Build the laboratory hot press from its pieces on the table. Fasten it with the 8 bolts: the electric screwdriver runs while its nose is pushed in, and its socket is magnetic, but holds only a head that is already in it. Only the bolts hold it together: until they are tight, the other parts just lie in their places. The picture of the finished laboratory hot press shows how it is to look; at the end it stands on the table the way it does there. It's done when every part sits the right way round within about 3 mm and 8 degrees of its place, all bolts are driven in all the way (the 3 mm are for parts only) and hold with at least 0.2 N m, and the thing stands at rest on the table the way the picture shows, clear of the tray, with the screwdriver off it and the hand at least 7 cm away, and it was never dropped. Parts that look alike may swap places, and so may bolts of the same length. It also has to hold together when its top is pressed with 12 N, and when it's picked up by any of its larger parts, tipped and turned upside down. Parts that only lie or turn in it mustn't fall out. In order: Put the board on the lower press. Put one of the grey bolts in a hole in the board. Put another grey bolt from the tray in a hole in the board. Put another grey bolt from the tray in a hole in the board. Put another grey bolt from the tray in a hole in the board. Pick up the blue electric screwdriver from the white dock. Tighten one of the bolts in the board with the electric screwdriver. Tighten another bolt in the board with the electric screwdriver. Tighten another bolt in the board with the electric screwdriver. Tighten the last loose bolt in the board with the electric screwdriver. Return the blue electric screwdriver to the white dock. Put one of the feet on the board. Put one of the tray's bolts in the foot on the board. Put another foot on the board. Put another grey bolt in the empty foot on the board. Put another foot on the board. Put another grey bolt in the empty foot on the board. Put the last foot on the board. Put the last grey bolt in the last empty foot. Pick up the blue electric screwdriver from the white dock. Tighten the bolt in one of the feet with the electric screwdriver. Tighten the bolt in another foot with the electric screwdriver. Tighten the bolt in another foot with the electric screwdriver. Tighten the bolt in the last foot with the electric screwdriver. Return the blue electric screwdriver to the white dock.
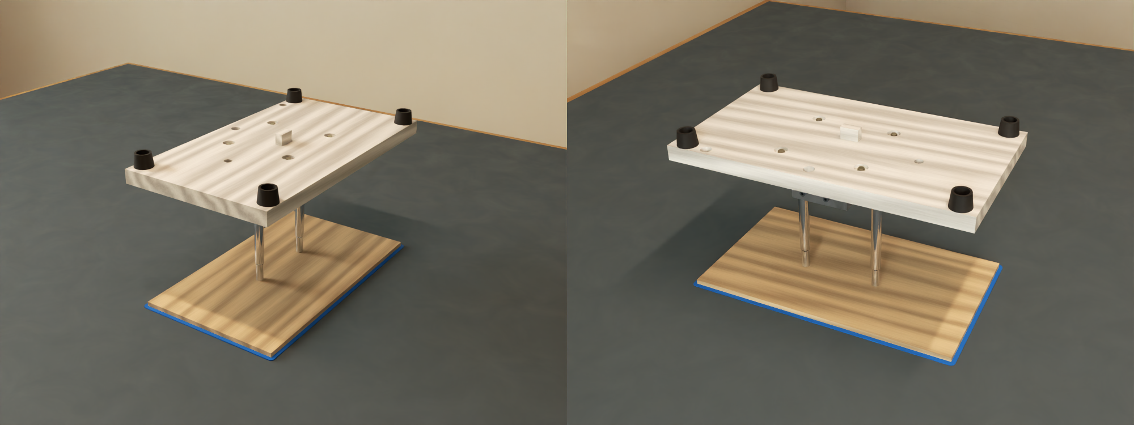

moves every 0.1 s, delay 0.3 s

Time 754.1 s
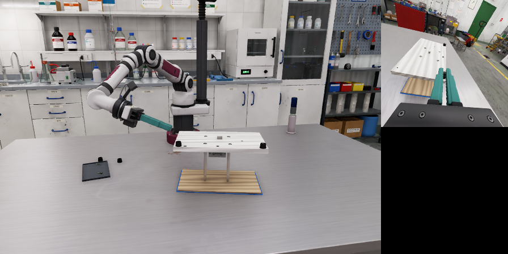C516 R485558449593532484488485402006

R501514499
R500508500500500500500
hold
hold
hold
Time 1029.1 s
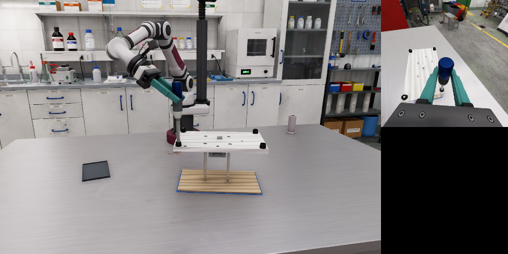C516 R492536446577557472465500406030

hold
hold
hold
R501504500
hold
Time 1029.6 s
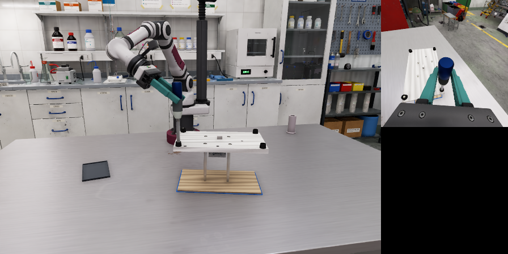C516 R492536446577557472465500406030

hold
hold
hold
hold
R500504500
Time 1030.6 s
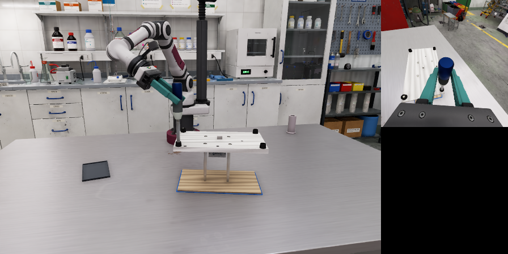C516 R492536446577557472465500406030

hold
hold
R501504499
hold
R500503500
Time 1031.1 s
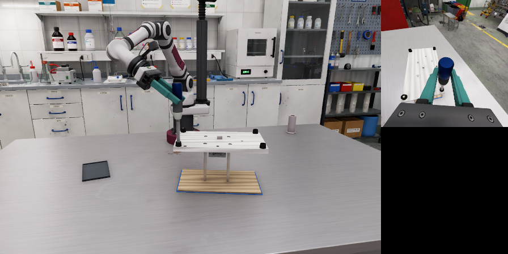C516 R492536446577557472465500406030

R500503500
hold
R501504500
hold
hold
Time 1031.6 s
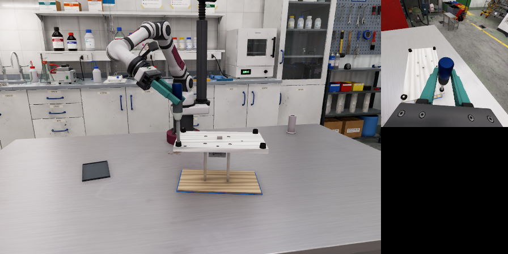C516 R492537446577557472465500406030

hold
R500504500
hold
hold
hold
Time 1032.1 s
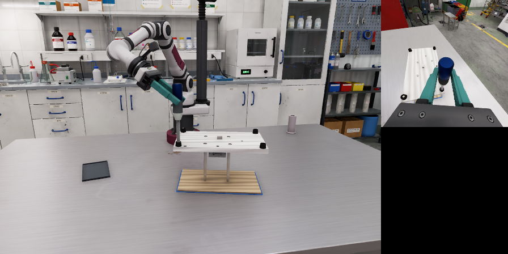C516 R492537446577557472465500406030

hold
hold
hold
hold
hold
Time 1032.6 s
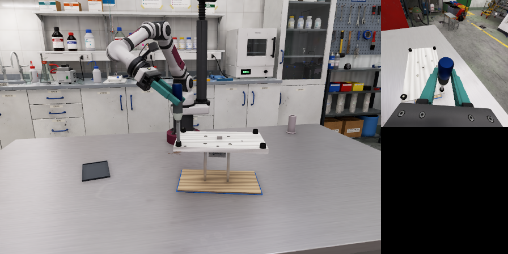C516 R492537446577557472466500406030

hold
hold
hold
hold
hold
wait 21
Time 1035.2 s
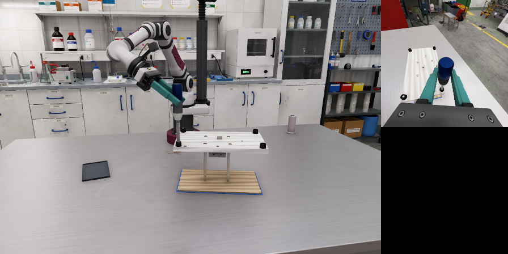C516 R492537446577557471465500406030

hold
hold
hold
hold
hold
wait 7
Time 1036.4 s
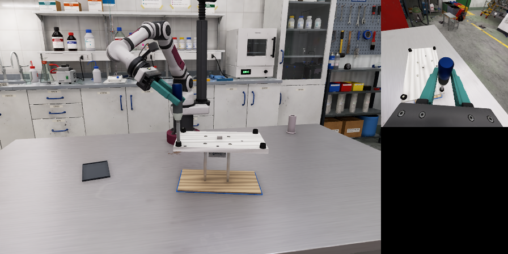C516 R492537446577557471465500406030

hold
hold
hold
hold
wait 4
R500497500
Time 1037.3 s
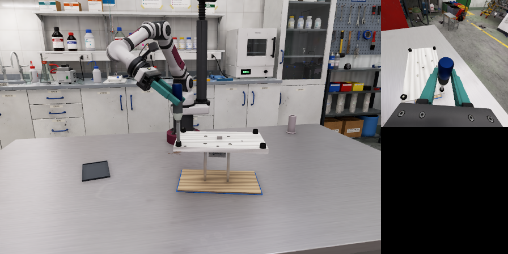C516 R492537446577557471465500406030

R500487500
R500484502
R500484505
R502490515500497500500
R503494528500495500500
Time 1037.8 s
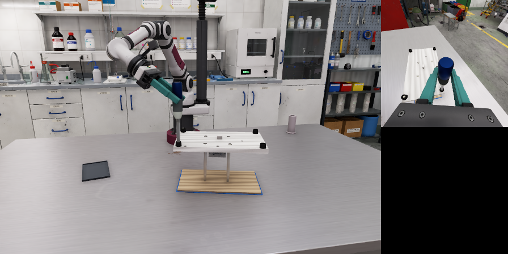C516 R492534446577558472465500406030

R503497539500493501500
R503497548501491501500
R504497551501490500500
R504498550501491499500
R503499541501492499500
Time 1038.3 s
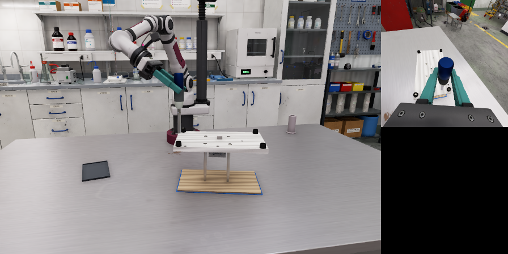C516 R493530460578558476472499404030

R503499529501494499500
R502503517501496500500
R501509507
R500509502
hold
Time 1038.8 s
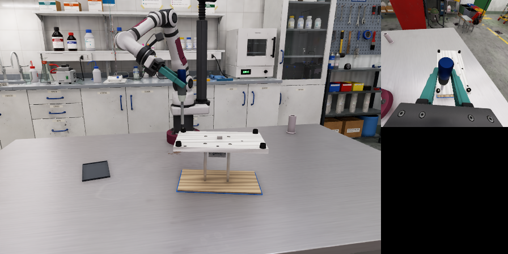C516 R495529480580558486483499401030

hold
hold
hold
hold
hold
hold
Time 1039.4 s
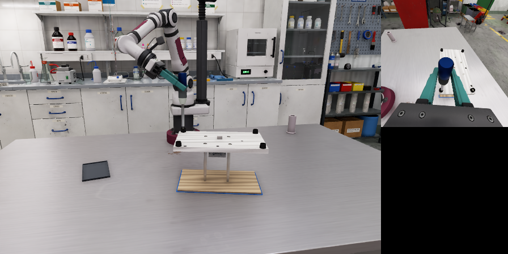C516 R496532482580558488485500401030

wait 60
R500501501
R501502501500500499500
R501502500
R500501500
R500501500
hold
R500501500
hold
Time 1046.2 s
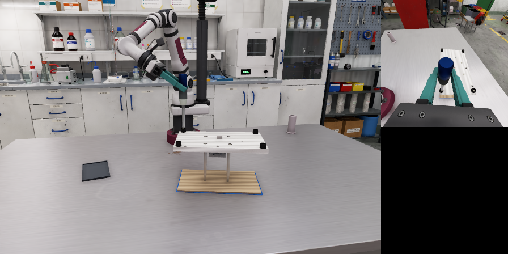C516 R496533482581557488485500401030

R499501500
R499502500
R500502500
R500503500
R500502501
